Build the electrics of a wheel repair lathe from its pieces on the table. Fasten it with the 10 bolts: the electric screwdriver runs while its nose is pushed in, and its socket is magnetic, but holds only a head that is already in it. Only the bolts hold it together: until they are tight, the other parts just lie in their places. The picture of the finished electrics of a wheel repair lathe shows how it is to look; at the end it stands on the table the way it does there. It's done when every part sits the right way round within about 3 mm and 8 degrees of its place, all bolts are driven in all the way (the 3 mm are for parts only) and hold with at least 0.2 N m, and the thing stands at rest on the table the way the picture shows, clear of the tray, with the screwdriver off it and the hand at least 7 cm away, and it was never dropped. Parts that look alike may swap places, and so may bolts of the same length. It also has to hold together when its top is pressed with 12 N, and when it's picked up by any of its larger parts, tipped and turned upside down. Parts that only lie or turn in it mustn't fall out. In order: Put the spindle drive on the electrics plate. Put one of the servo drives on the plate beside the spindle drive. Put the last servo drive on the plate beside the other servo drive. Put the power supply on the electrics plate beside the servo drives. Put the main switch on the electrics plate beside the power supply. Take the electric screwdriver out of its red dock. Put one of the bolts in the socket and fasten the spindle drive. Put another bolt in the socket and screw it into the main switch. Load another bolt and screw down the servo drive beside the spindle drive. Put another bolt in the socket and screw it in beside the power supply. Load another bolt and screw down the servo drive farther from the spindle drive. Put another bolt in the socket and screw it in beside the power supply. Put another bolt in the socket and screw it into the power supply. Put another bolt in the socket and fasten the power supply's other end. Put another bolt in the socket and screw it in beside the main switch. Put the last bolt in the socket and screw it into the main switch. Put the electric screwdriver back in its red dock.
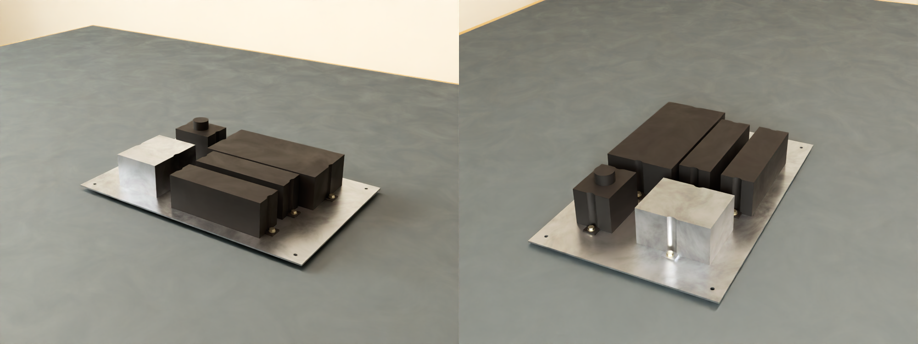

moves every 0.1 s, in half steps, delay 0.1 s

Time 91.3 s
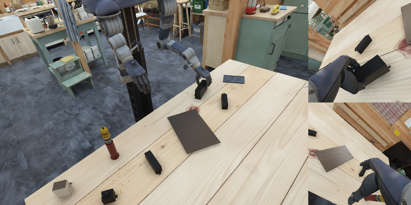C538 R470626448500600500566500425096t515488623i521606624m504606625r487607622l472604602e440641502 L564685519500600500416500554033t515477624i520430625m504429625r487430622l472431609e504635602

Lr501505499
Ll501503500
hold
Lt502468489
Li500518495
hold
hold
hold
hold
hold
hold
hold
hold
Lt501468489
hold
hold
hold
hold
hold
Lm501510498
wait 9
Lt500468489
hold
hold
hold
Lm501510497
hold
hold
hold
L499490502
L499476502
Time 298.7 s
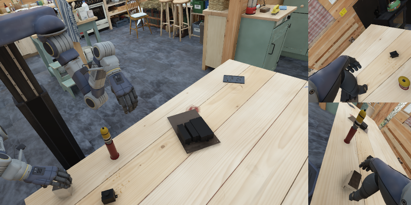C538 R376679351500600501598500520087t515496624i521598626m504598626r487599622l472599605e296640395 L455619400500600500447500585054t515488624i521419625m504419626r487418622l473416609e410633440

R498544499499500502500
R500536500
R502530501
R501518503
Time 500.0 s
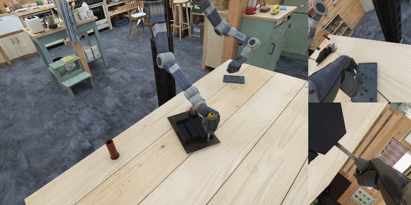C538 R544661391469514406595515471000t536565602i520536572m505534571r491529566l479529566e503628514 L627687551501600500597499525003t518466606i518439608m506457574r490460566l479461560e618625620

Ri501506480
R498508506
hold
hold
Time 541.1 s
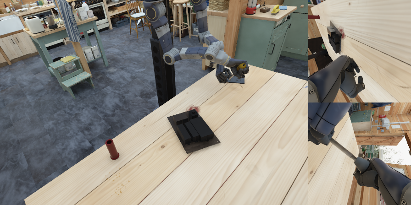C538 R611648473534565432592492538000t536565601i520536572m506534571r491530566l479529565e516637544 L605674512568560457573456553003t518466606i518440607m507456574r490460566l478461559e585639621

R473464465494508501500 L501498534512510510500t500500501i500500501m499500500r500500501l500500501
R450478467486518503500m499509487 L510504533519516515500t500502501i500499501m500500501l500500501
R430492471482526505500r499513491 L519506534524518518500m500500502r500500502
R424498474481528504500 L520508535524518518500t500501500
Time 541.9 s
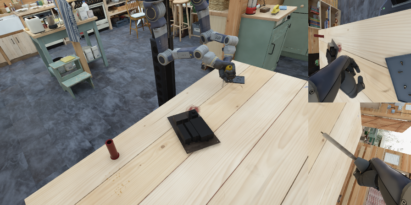C538 R583643458505546411600503507000t536565601i520536572m505534571r491530566l479529565e503640552 L611678527540585466591465521003t518466606i518440608m506456574r490460566l479461559e595637618

R418502475480528506500 L524512537523518520500
R419500471478528505500i500506480 L524514537523518520500
R417500470478528505500 L523514534524518518500
R415502469480528506500 L523514534524518518500
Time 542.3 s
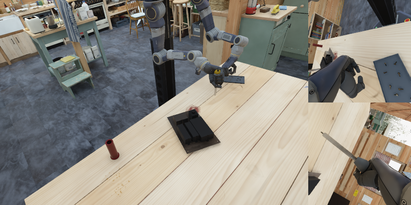C538 R564644451484531406599506485000t536565601i520536572m505534571r491530566l479529565e494640557 L616682536523595477597477502003t518466606i518440608m506456574r490460566l479461559e604633614

R415500469480528506500i501506480 L522514536523518520500
R416500467480528506500 L522512536521518519500
R417500470480528506500m500510488 L521510533519516515500
R417502470480528506500 L517508528517512514500
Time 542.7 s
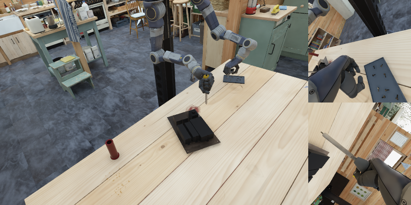C538 R547644445466517407594506466000t536565602i520536572m505534571r491530566l479529565e491640559 L620684542509599489599490488003t518466606i518440608m506456574r490460566l479461559e610629610

R428502475481526504500 L510506521512510510500
R440502478484522502500r498513490 L507504514508506505500
R456500483489516502500 L505502510507504504500
R469498489492510502500 L503502507505504503500
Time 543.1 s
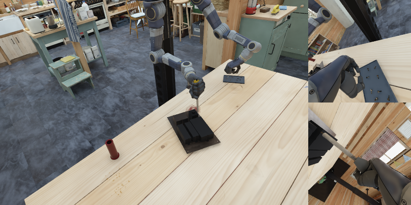C538 R531644439449502414586503449000t536565602i520536572m505534571r491529566l479529565e490640560 L622686547501600498598499481003t518466606i518440608m506456574r490460566l479461559e614625606

R478498493496508499500r498513491
R483500496497506501500 L499500504
R491500499 L499498504500500500500
R494498501498502499500
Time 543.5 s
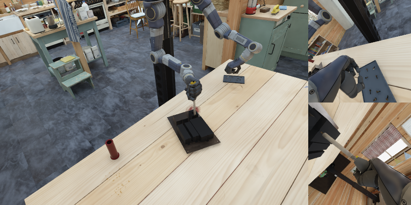C538 R528644437445499416584502445000t536565602i520536572m505534571r491529566l479529565e491640559 L623686547500600499598500480003t518466606i518440608m506456574r490460566l479461559e615625605

R496498502m500509487 L499500502
R498498503501500498500
hold
hold
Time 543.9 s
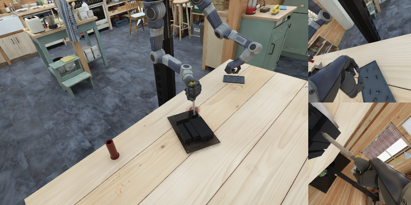C538 R527644437445499417583502445000t536565602i520536572m506534571r491529566l479529565e491640560 L623687547500600499598500480003t518466606i518440608m506456574r490460566l479461559e615625605

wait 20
Rm500510488
Rr499514491
hold
hold
hold
Rl500510480
R499504502
R502518501
R502528501501500498500
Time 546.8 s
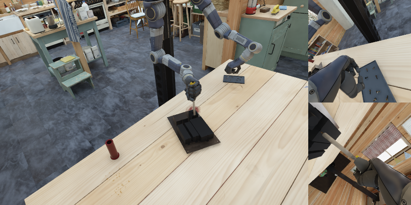C538 R527646437445499417583502445000t536565601i520536572m506534571r492530566l479529565e491640559 L623686547500600499598500480003t518466606i518440608m506456574r490460566l479461559e615625605

R503530499
R501526498
R498524499r498513491
R498522496
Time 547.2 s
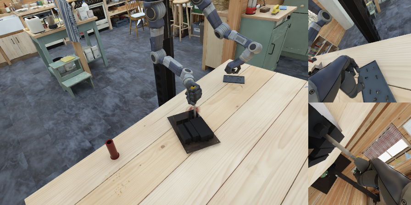C538 R528652437445499417583501445000t536565601i520536572m506534571r491530566l479529565e492640559 L623687547500600499598500480003t518466606i518440608m506456574r490460566l479461559e615625605

R500516493
R502512494
R501508498
R500506500l499510481
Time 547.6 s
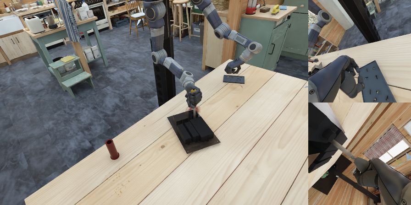C538 R528655436445499416584502445000t536565602i520536572m506534571r491530566l479529565e493640558 L623686547500600499598500480003t518466606i518440608m506456574r490460566l479461559e615625605

R498504499l500510481
R499504502l499510481
R497504505
R497504508
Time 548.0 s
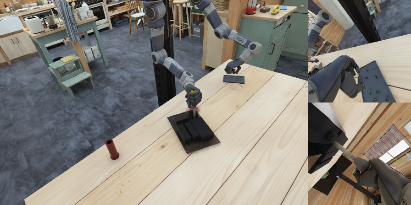C538 R528656436445500416584502445000t536565602i520536572m506534571r491529566l479529565e494640558 L623686547500600499598500480003t518466606i518440608m506456574r490460566l479461559e615625605

R496502509m499509487
R496502509t498506497 L499498502
R496500509
R496498509l500510481
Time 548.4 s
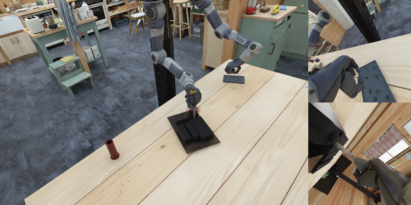C538 R527657437445499417583501445000t536565602i520536572m505534571r491529566l479529565e492640559 L623686547500600499598500480003t518466606i518440608m506456574r490460566l479461559e615625605

R496496509i502506480
R498498506
R500502500
R501504496
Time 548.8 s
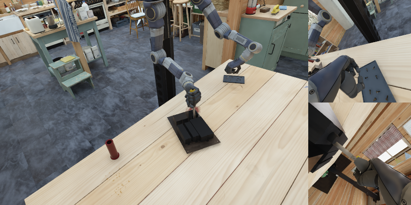C538 R527657437445498417583500445000t536565602i520536572m505534571r491529566l479529565e492640559 L623686547500600499598500480003t518466606i518440608m506456574r490460566l479461559e615625605

R501502496i501506480
Rm500509488
R500498500
hold
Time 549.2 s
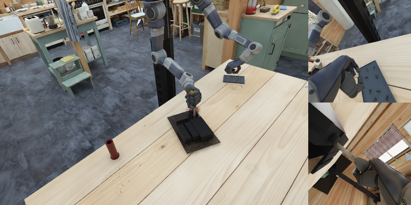C538 R528657437445499417583501445000t536565602i520536572m505534571r491529566l479529565e493640558 L623686547500600499598500480003t518466606i518440608m506456574r490460566l479461559e615625605

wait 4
Rl499510481
hold
hold
hold
Rt498506496
hold
Rl500510481
hold
Rm500510488
hold
hold
hold
Rl499510481
hold
hold
hold
Rr498513491
hold
hold
hold
R498502499503500499500
R499506497504500501500
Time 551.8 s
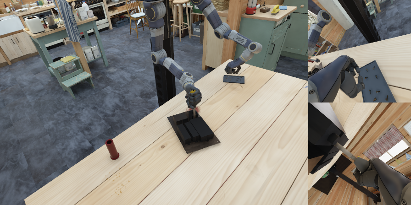C538 R528657436445499417583502445000t536565602i520536572m506534571r491529566l479529565e493640558 L623686547500600499598500480003t518466606i518440608m506456574r490460566l479461559e615625605

R501508496504500501500
R501510496504500501500
R501512496504500501500l500510481
R501514496504500501500
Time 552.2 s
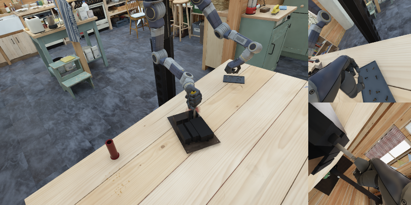C538 R528658435445502417583504445000t536565602i520536572m505534571r491529566l479529565e495640557 L623686548500600499598500480003t518466606i518440608m506456574r490460566l479461559e615625605

R499514497504500501500
R501514498503500502500t497505497
hold
hold
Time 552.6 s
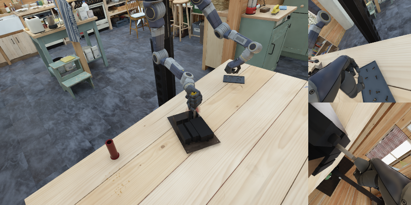C538 R528659434445504417583505445000t536565602i520536572m505534571r491529566l479529565e496640556 L623686548500600499598500480003t518466606i518440608m506456574r490460566l479461559e615625605

hold
hold
hold
hold
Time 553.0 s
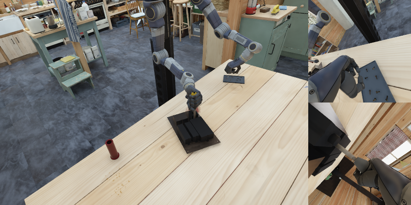C538 R528659434445504417583505445000t536565602i520536572m505534571r491529566l479529565e496640556 L623686548500600499598500480003t518466606i518440608m506456574r490460566l479461559e615625605

hold
Rl500510482
hold
hold
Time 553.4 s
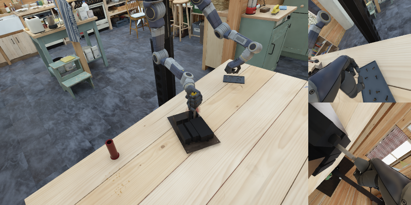C538 R528659434445504417583506445000t536565602i520536572m505534571r491529566l479529565e496640556 L623686547500600499598500480003t518466606i518440608m506456574r490460566l479461559e615625605

hold
hold
hold
Rt498506497r499513491
